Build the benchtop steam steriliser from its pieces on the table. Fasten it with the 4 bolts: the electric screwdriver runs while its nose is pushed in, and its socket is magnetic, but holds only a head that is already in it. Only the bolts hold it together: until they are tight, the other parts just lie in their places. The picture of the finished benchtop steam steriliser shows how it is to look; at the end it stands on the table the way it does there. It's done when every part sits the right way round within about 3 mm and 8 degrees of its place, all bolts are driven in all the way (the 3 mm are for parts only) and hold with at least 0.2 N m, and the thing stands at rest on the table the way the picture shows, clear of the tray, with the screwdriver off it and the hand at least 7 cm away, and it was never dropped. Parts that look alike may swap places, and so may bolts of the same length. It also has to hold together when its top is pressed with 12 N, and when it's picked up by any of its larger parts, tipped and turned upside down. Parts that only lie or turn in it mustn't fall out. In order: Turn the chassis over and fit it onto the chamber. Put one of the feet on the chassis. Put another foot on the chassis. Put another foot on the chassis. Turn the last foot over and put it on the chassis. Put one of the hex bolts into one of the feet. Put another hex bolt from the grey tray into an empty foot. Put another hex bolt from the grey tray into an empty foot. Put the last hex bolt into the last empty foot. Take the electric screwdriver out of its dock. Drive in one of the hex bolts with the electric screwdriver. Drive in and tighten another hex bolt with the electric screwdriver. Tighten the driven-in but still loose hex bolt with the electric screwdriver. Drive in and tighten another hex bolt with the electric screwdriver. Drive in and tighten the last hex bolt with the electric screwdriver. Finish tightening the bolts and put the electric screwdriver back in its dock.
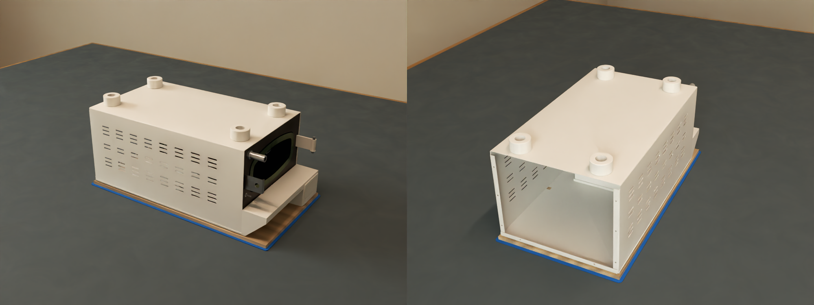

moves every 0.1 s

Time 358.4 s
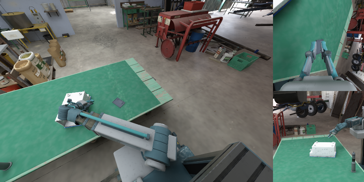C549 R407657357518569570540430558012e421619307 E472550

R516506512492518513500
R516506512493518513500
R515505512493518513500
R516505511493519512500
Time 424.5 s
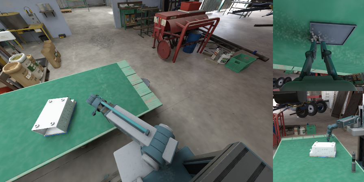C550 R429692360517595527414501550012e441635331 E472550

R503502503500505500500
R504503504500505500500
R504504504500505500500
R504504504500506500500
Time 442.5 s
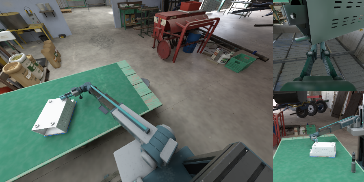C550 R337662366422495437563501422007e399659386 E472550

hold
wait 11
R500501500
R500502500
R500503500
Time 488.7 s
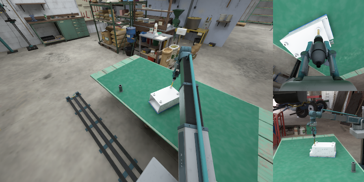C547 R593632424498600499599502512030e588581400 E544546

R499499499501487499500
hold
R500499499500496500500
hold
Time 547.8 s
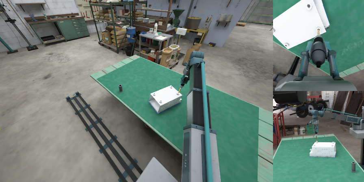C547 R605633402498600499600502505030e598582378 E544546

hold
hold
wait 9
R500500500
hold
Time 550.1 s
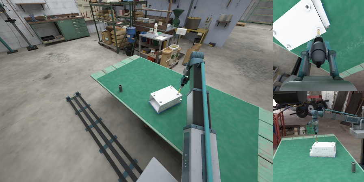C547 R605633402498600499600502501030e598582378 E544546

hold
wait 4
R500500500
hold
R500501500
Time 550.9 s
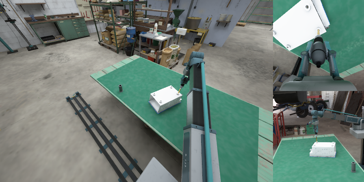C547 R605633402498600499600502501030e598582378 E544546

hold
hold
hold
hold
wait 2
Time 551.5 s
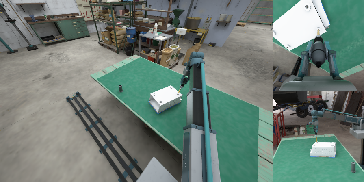C547 R605634402498600499600502501030e598583378 E544546

hold
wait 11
R500499500
R500498500
hold
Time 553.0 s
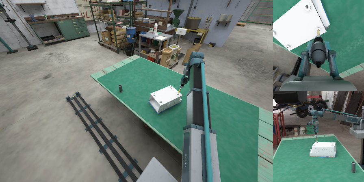C547 R605633402498600499600502501030e598582378 E544546

R501497500
R502498501
R503498502
R504499502
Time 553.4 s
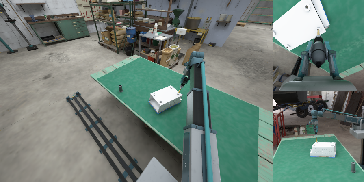C547 R605633402498600499600502501030e599582379 E544546

hold
hold
R501499500
hold
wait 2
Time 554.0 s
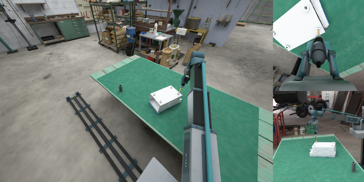C547 R606633402498600499600502501030e600582379 E544546

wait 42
R500500500
R500501500
R500503500
R500503500
hold
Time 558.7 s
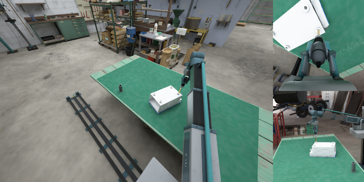C547 R606634403498600499600502501030e600583379 E544546

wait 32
R500500500
R500502500
R500504500
R500505500
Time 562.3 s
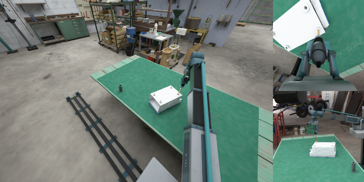C547 R606634403498600499600502501030e600583379 E544546

hold
R500504500
hold
R500504500
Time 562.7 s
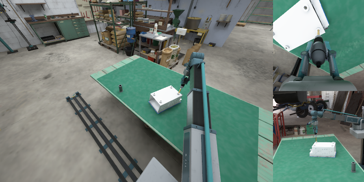C547 R606635403498600499600502501030e600584379 E544546

hold
R500504500
R500505500
hold
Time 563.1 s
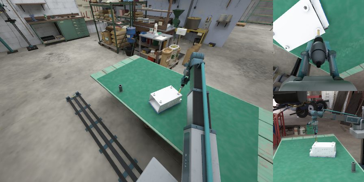C547 R606635403498600499600502501030e600584379 E544546

hold
hold
hold
hold
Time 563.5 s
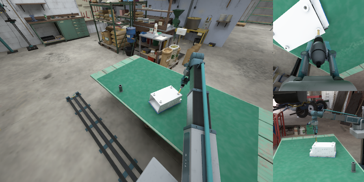C547 R606635403498600499600502501030e600584379 E544546

hold
R500505501
hold
hold
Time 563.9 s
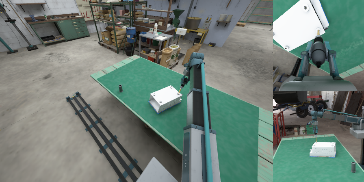C547 R606635403498600499600502501030e600584379 E544546

R500504500
hold
R500505500
hold
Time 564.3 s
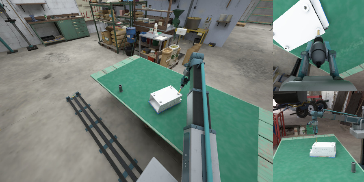C547 R606635403498600499600502501030e600584379 E544546

hold
hold
hold
hold
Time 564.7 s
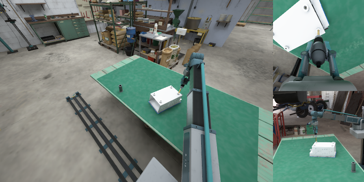C547 R606636403498600499600502501030e600584379 E544546

R500505500
hold
hold
hold
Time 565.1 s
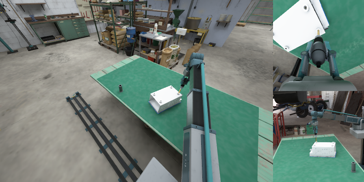C547 R606636403498600499600502501030e600585379 E544546

hold
hold
R500505500
hold
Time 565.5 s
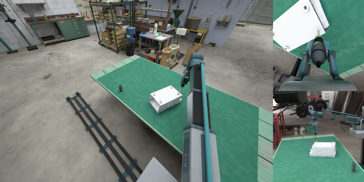C547 R606636403498600499600502501030e600585379 E544546

hold
hold
R500505501
hold
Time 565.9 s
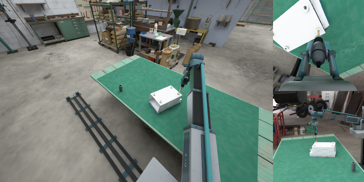C547 R606636403498600499600502501030e600585379 E544546

hold
hold
R500505500
hold
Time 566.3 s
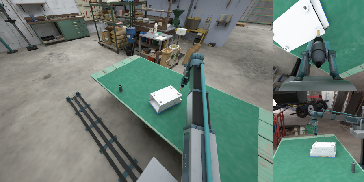C547 R606636403498600499600502501030e600585379 E544546

hold
hold
hold
hold
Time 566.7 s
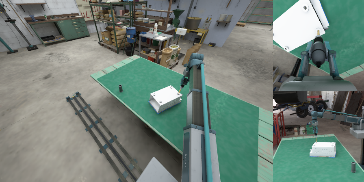C547 R606636403498600499600502501030e600585379 E544546

hold
hold
hold
hold
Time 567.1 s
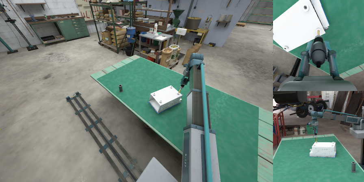C547 R606636403498600499600502503030e600585379 E544546

hold
hold
hold
hold
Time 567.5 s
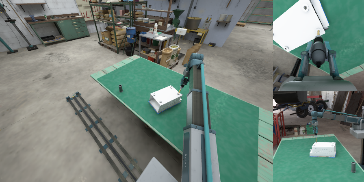C547 R606636403498600499600502501030e600585379 E544546

hold
R500505500
hold
hold
hold
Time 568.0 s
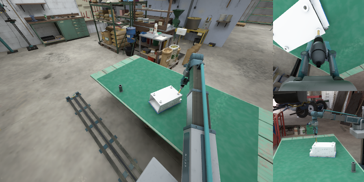C547 R606637403498600499600502501030e600585379 E544546

hold
hold
hold
hold
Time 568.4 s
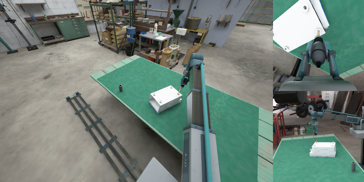C547 R606637403498600499600502501030e600585379 E544546

hold
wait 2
R500503500
R500502500
hold
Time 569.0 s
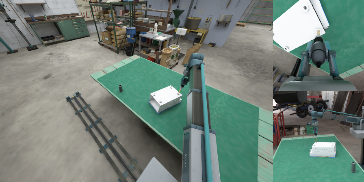C547 R606636403498600499600502501030e600585379 E544546

hold
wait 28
R500502500
R501498501
R501494501
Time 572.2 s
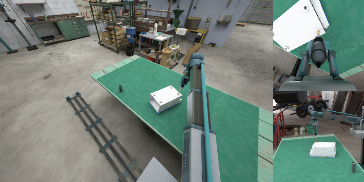C547 R606636403498600499600502501030e600585379 E544546

R501491501
R499484502
R496477507501502500500
R491477517500505500500
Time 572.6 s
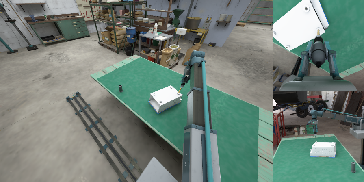C547 R606631404498600499600502501030e599580380 E544546

R483483533500510500500
R477491545500514499500
R474500551500515499500
R477506547500514500500
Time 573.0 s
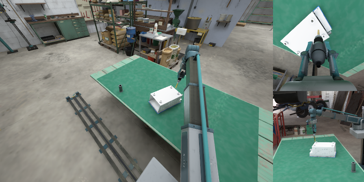C547 R599627417499600499599501486030e593577393 E544546

R483509534500510500500
R490508521501506500500
R495505509
hold
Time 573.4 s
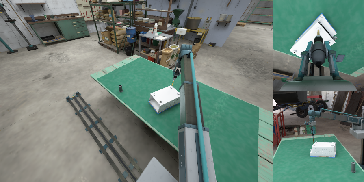C547 R594630426499600499597501477030e589579402 E544546

hold
hold
R500499500
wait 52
R500499498
R500500497
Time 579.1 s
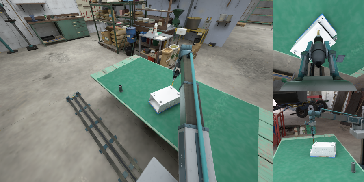C547 R594630427499600500597501477030e589579402 E544546

R500501496
R500503497
R500503498
R500503499499500500500
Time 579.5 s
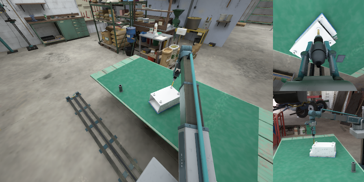C547 R594631425499600500597501477030e589580401 E544546

R500503499
R500503499
hold
hold
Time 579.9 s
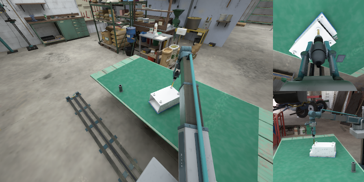C547 R594633425499600499597501477030e589581401 E544546

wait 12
R500501500
R500503500500500501500
R500504500
hold
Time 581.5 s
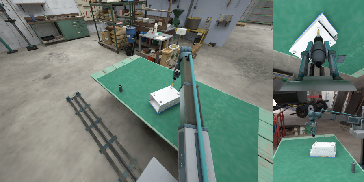C547 R594634425498600499597502477030e589582401 E544546

hold
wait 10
R500500500
R500501500
hold
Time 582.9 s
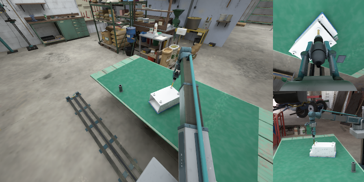C547 R594634425498600499597502477030e589583401 E544546

hold
hold
hold
hold
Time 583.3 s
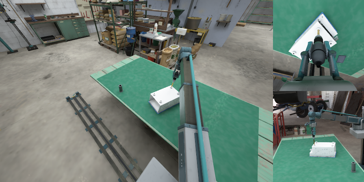C547 R594634425498600499597502477030e589583401 E544546

hold
hold
hold
hold
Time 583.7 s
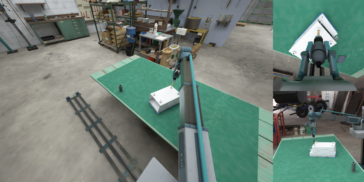C547 R594634425498600499597502477030e589583401 E544546

hold
hold
hold
hold
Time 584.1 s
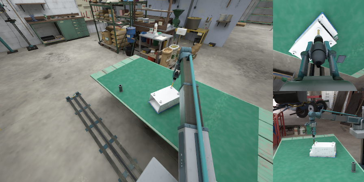C547 R594634425498600499597502477030e589583401 E544546

R500502500
R500503500
R500504500
hold
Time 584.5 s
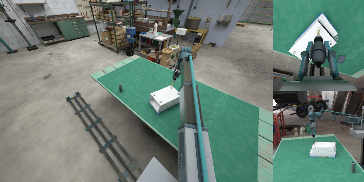C547 R594635425498600499597502477030e589583401 E544546

hold
R500503500
R500504500
hold
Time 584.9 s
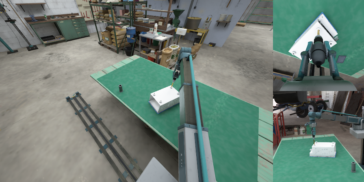C547 R594635425498600499597502477030e589583401 E544546

R500504500
R500504500
R500504500
hold
